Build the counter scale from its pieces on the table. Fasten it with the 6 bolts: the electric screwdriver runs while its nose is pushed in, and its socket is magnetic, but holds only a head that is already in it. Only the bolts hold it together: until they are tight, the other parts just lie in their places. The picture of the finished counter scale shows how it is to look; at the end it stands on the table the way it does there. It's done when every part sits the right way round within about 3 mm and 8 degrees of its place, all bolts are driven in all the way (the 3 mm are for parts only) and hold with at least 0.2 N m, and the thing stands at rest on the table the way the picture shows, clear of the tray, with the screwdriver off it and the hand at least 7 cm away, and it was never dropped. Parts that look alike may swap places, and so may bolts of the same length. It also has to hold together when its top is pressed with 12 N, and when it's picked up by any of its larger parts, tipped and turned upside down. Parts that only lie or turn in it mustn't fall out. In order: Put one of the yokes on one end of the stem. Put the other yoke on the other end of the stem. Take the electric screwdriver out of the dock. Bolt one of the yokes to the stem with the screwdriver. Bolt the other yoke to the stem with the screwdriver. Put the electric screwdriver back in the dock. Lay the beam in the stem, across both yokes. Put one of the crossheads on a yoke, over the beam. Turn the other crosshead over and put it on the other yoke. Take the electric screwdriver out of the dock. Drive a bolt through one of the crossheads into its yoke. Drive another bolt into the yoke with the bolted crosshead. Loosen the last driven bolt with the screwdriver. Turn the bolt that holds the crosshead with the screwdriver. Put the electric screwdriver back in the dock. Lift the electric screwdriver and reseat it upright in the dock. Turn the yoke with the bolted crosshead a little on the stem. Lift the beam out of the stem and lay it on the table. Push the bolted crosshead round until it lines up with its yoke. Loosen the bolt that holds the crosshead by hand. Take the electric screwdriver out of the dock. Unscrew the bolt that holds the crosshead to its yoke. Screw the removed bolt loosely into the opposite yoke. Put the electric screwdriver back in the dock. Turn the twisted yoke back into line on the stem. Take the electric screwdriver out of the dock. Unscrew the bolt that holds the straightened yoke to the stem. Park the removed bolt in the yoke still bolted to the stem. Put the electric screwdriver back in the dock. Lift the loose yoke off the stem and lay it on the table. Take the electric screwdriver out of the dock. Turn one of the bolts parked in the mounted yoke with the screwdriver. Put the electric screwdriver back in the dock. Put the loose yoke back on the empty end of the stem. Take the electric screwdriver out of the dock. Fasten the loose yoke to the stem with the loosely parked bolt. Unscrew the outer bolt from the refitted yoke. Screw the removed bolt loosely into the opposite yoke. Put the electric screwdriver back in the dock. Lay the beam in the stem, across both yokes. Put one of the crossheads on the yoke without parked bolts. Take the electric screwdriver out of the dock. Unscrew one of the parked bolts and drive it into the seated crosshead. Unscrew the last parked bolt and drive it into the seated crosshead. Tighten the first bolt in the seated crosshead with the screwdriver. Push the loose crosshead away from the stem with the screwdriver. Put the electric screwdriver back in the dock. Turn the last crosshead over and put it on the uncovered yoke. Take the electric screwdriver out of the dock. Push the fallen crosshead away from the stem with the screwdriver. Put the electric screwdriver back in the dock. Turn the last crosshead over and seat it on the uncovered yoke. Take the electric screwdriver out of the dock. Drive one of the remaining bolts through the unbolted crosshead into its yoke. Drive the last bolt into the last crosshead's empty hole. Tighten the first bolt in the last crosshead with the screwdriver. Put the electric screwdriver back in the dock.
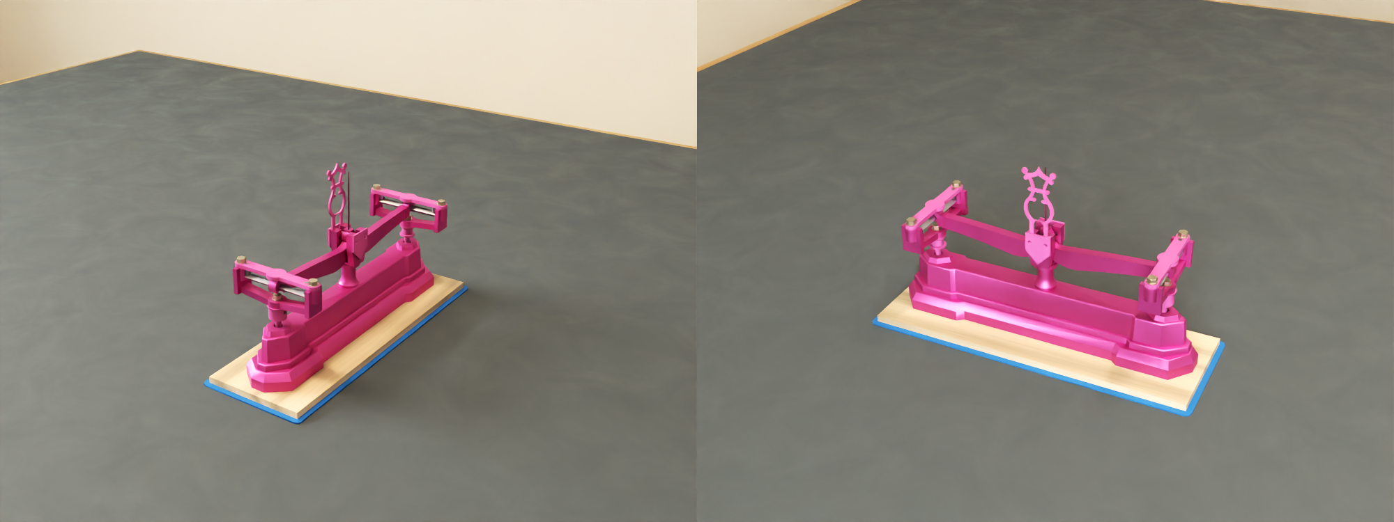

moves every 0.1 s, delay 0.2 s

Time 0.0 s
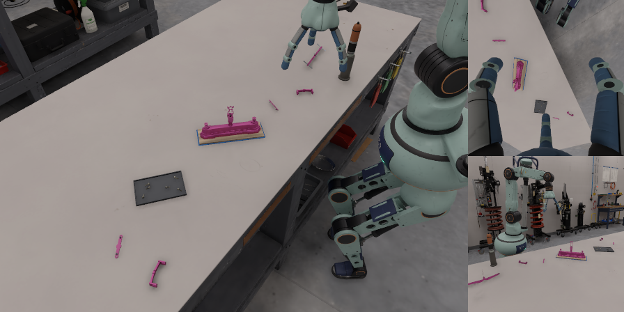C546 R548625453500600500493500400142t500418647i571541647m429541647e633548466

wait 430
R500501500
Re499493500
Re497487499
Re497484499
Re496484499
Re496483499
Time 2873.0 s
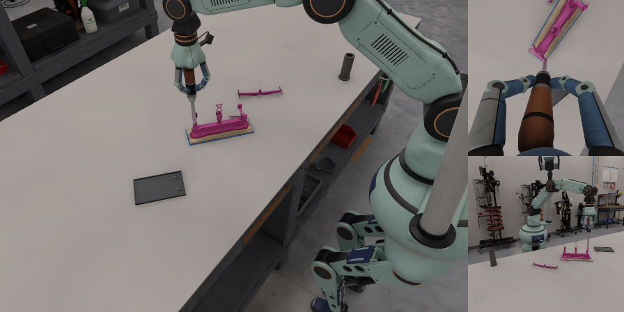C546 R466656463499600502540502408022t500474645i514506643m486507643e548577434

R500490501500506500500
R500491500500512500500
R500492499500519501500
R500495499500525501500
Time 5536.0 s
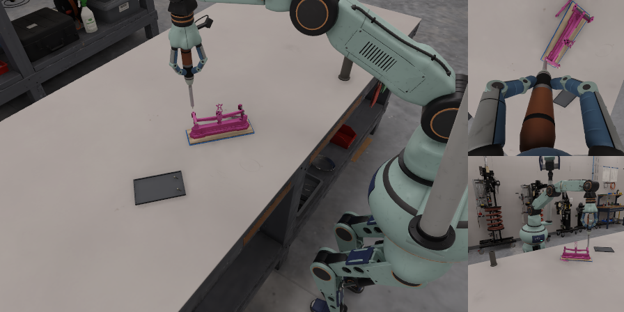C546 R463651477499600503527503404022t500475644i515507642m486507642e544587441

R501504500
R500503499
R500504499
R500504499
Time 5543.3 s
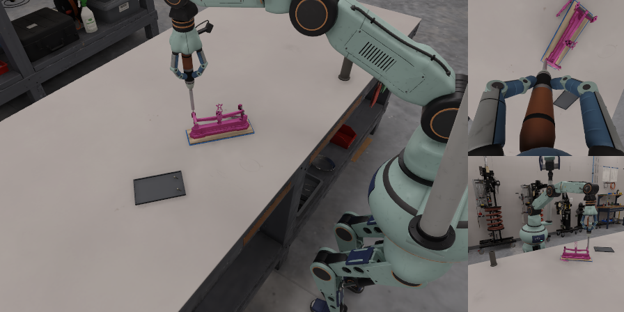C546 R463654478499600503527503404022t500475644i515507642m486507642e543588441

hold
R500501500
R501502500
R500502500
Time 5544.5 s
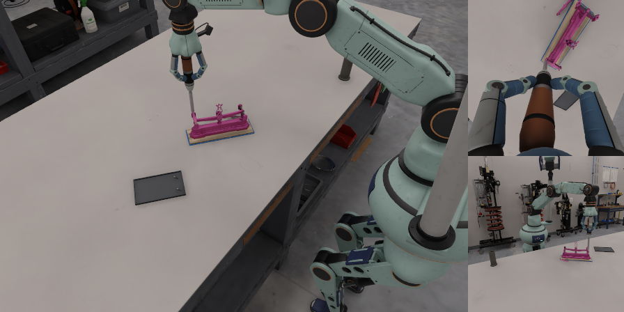C546 R463656477499600503527503404022t500475644i515507642m486507642e543588441

hold
hold
hold
hold
hold
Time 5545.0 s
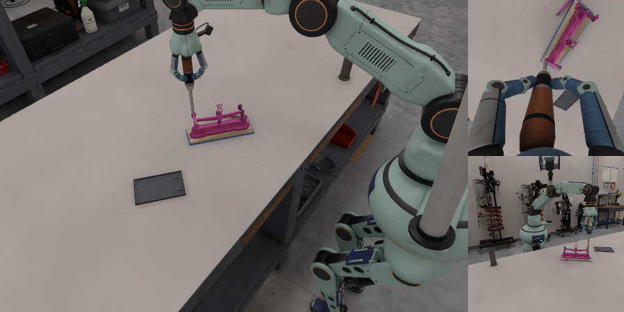C546 R463656477499600503527503404022t500475644i515507642m486507642e543588441

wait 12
Rt500528484
hold
hold
hold
hold
hold
hold
hold
hold
R500498500
R501497500
hold
R501499500
R500501500
R500501500
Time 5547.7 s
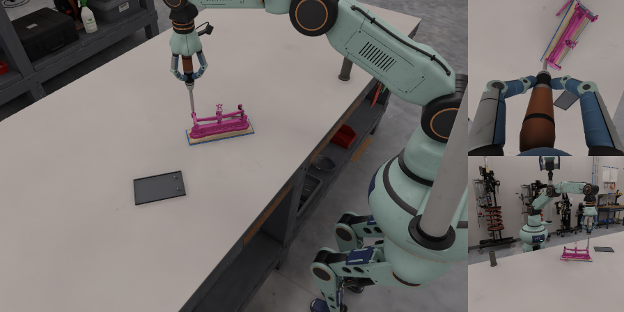C546 R463656477499600503527503404022t500475644i515507642m486507642e543588441

R500501500
R500501500
R500502500
R500499500t500528485i481483485
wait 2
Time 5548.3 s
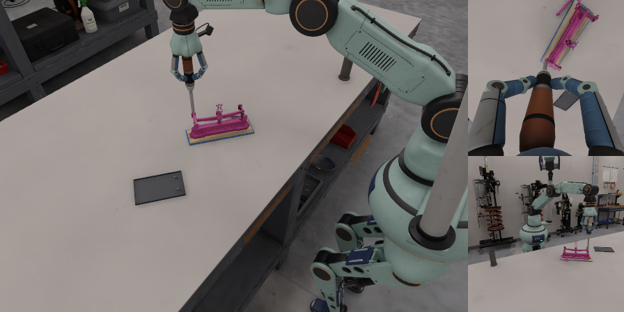C546 R463656477499600503527503404022t500475644i515507642m486507642e543588441

hold
hold
hold
hold
hold
hold
hold
hold
Rm519482483
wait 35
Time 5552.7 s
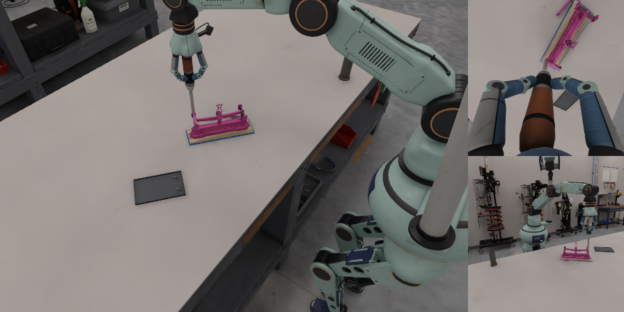C546 R463656477499600503527503404022t500475644i515507642m486507642e543588441

hold
hold
hold
Rt500528484
hold
hold
hold
hold
hold
hold
hold
hold
hold
hold
hold
hold
hold
hold
hold
hold
hold
hold
hold
Ri480484484
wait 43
Ri480483484
hold
hold
hold
hold
hold
hold
hold
hold
hold
hold
hold
hold
hold
hold
hold
hold
hold
hold
hold
hold
hold
hold
hold
hold
hold
hold
hold
hold
R500500500
R500502500
R500504500m519482484
R500506500t500528485
R500507500
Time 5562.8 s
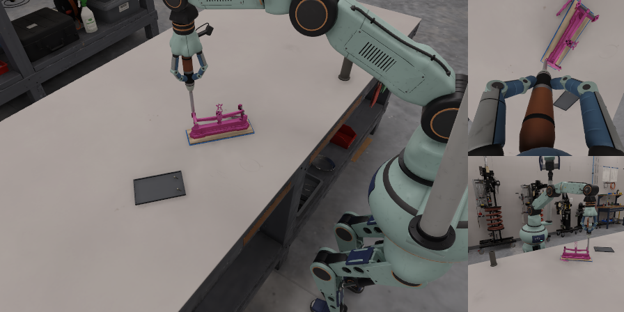C546 R463656477499600503527503404022t500475644i515507642m486507642e543588441

R500506500
Rt500527485
R500505500
Rt500528485
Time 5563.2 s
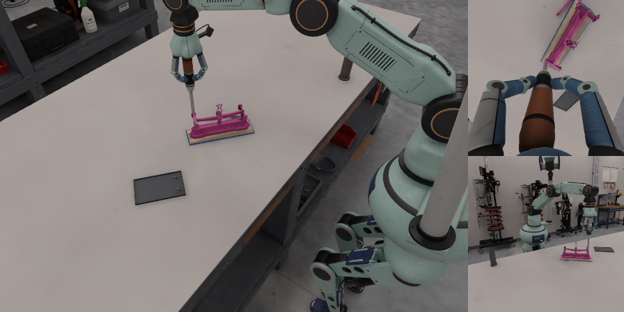C546 R463657477499600503527503404022t500475644i515507642m486507642e543588441

R500505500
hold
Rt500527485
R500505500
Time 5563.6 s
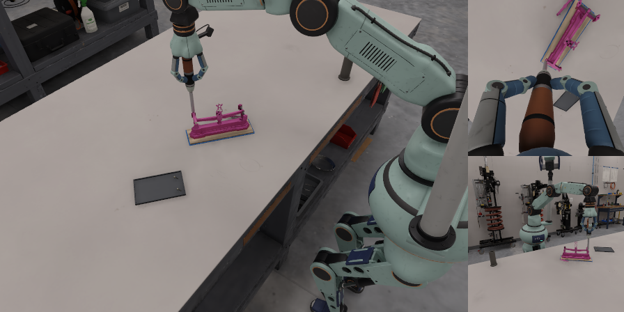C546 R463657477499600503527503404022t500475644i515507642m486507642e543588441

Rt500528485
R500505500
hold
R500506500
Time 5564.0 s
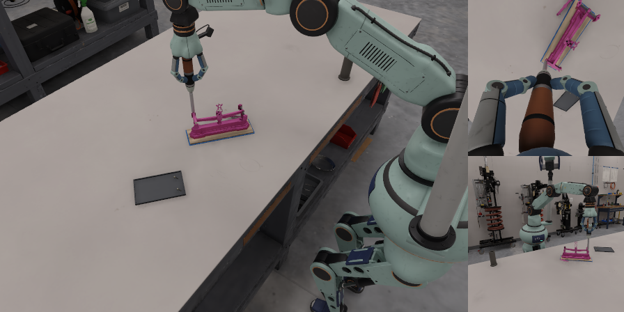C546 R463658477499600503527503404022t500475644i515507642m486507642e543588441

hold
hold
hold
hold
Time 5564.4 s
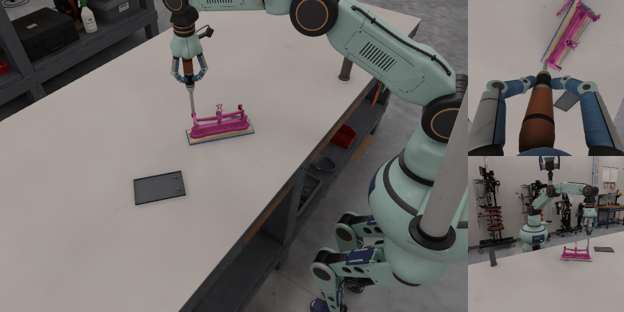C546 R463658477499600503527503404022t500475644i515507642m486507642e543588441

hold
R500505500
hold
hold
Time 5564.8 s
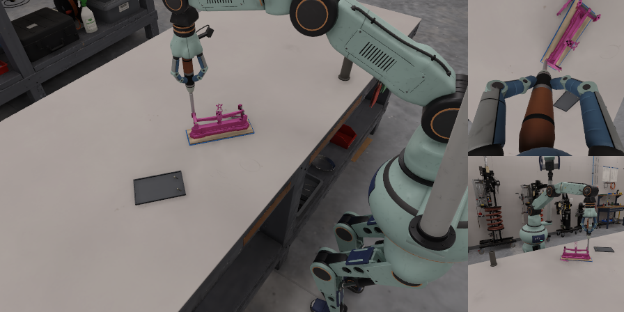C546 R463658477499600503527503404022t500475644i515507642m486507642e543588441

R500505500
R500503500
R500499500i480484485
R500498500
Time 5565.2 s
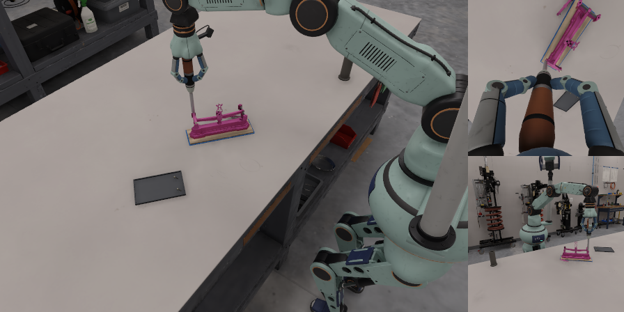C546 R463658477499600503527503404022t500475644i515507642m486507642e543588441

hold
R500500500
hold
hold
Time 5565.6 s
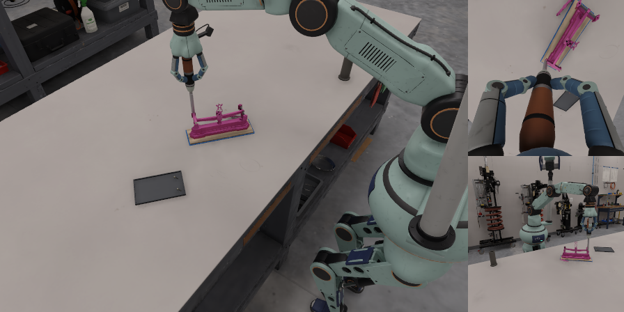C546 R463657477499600503527503404022t500475644i515507642m486507642e543588441

hold
hold
hold
hold
hold
hold
hold
hold
hold
hold
Rt500528484
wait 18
Ri481483485
hold
hold
hold
hold
hold
hold
hold
hold
hold
hold
hold
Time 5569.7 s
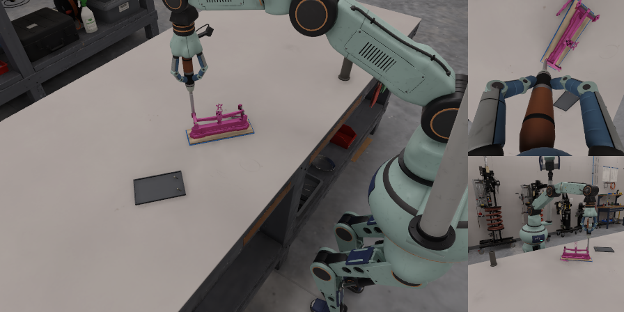C546 R463657477499600503527503404022t500475644i515507642m486507642e543588441

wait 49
R500501500
R500502500
R500505500i480484485
R500508500
R500508500
Rt500528485
Rt500527485
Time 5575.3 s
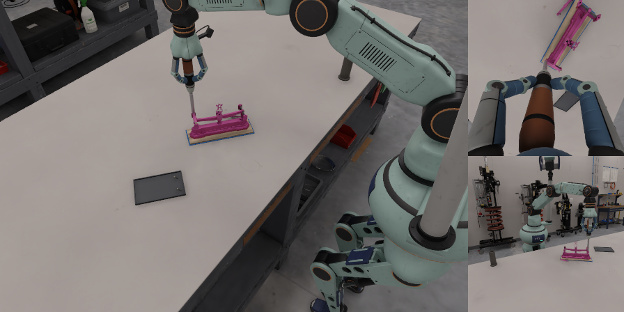C546 R463658477499600503527503404022t500475644i515507642m486507642e543588441

hold
R500503500t500528485
R500500500
R500499500
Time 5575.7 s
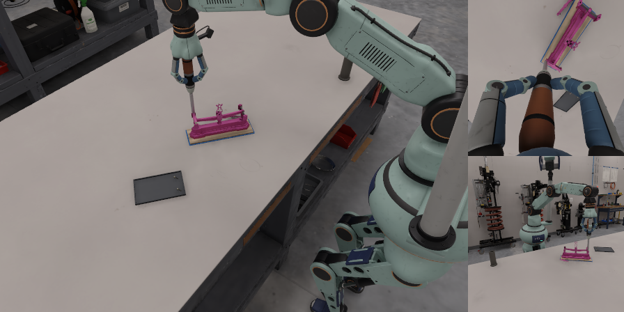C546 R463658477499600503527503404022t500475644i515507642m486507642e543588441

R500498500
hold
R500499500t500528484
hold
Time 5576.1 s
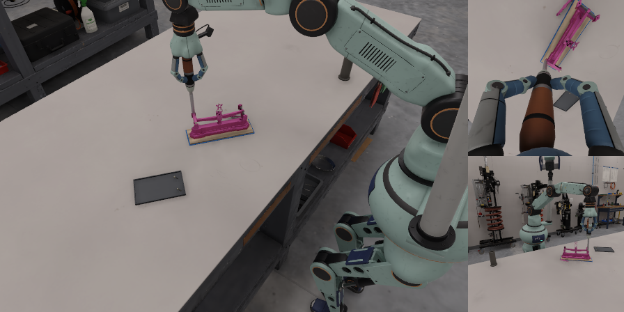C546 R463657478499600503527503404022t500475644i515507642m486507642e543588441

hold
hold
hold
hold
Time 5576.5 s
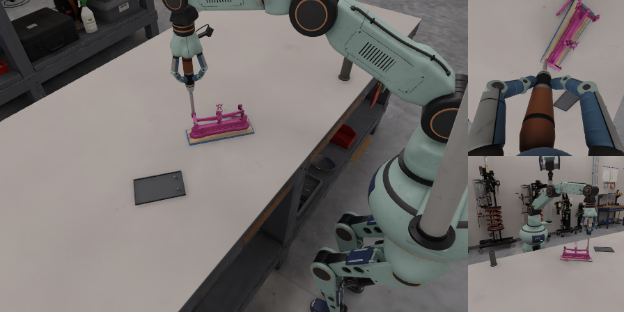C546 R463657478499600503527503404022t500475644i515507642m486507642e543588441

hold
hold
R500500500
R500502500
R501506500
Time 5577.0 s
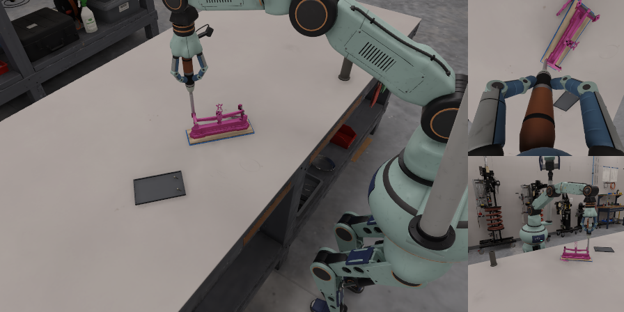C546 R463657478499600503527503404022t500475644i515507642m486507642e543588441

R501509500
R500503500t500528485
R500497500
R500502500t500527485m517481485
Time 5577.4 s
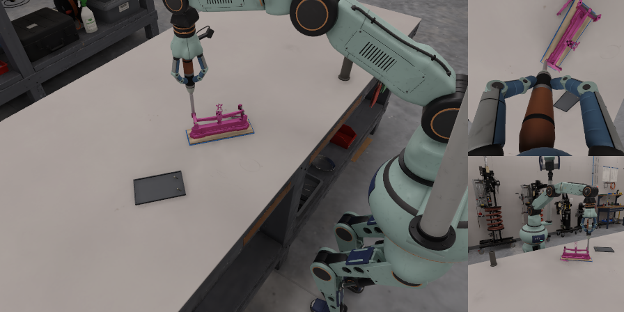C546 R463658478499600503527503404022t500475644i515507642m486508642e543588441

R500509501t500528484
R500504500
R501497500
R501497500t500526486i475488484m513479486
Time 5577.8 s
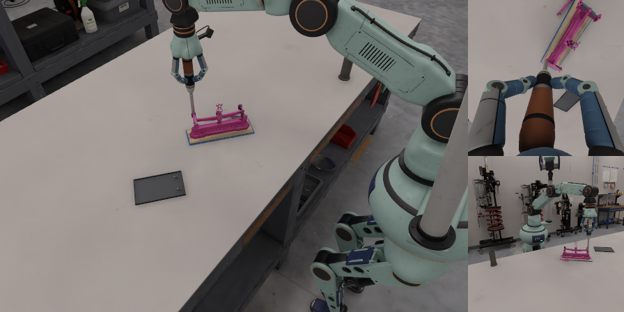C546 R463658478499600503527503404022t500475644i516506642m488509642e543588441

Rt500528485i477485484
Rt500529484i479485484m517481485
hold
R500499500t500528484
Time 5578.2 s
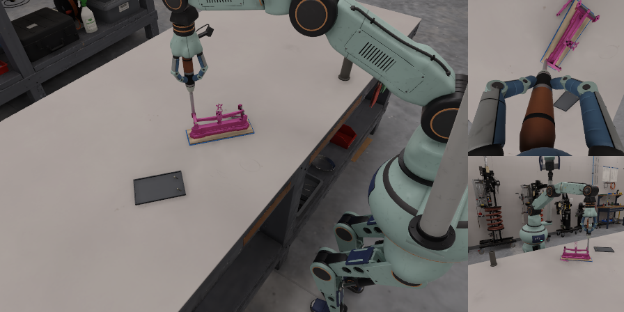C546 R463657478499600503527503404022t500475644i515507642m486507642e543588441

hold
hold
hold
hold
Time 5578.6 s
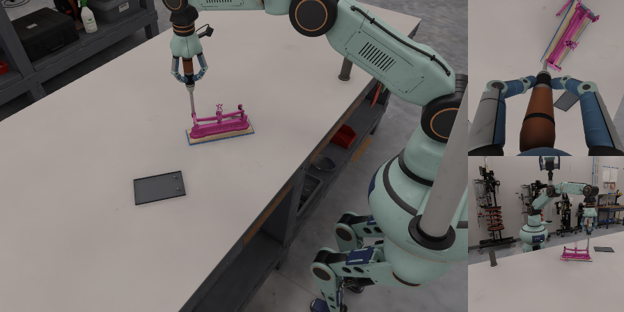C546 R463657478499600503527503404022t500475644i515507642m486507642e543588441

R500501500
R500504500
R500508500
R500505499
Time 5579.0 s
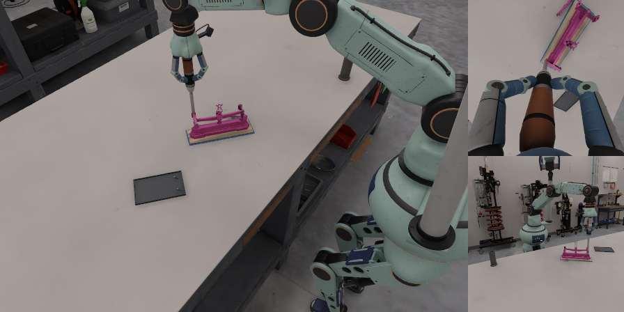C546 R463658478499600503527503404022t500475644i515507642m486507642e543588441

R501497499t500528485
R501496500t500526486i476487484m514478485
R501498500t500528484
Ri479485484m517480484
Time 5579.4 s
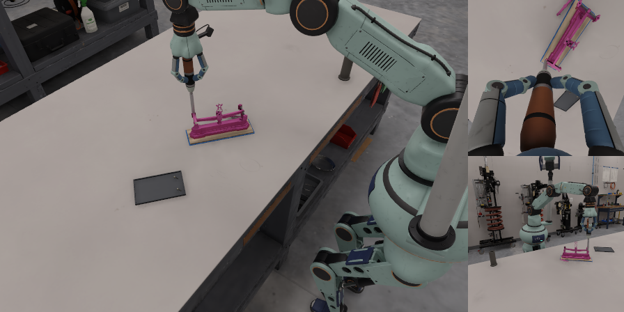C546 R463657477499600503527503404022t500475644i515507642m486507642e543587441

Rm518481484
Rt500528485
hold
Ri481484484
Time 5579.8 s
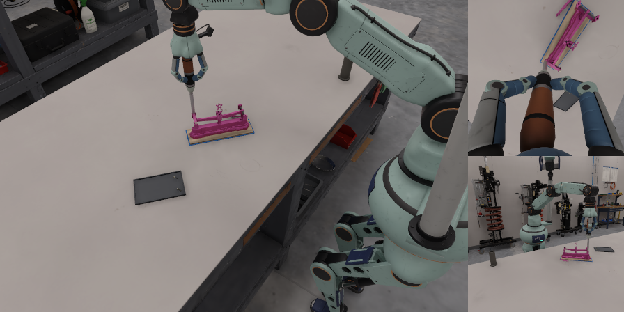C546 R463657477499600503527503404022t500475644i514508642m485507643e544587441

Rt500528484
R500499500
R500500500
R500503500
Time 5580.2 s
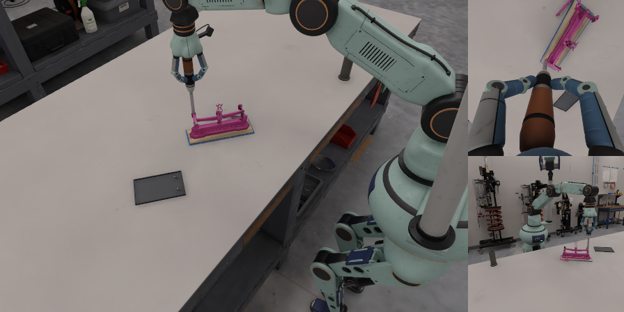C546 R463657477499600503527503404022t500475644i514508642m485507643e544587441

R500508500
Rt500528485
R500500500t500527485i481484485m518482485
R501496500t500526486
